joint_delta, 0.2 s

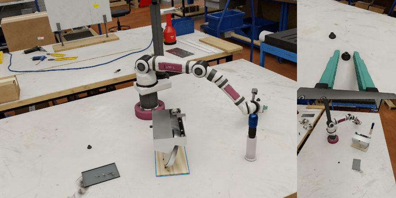R joints -41 84 51 58 77 28, 280 534 13, -46 79 -41, 86 51 0, 32. Camera 1382 -471 818, -85 29 -45, 37 92 -10

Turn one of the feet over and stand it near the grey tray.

R497502499504497501501
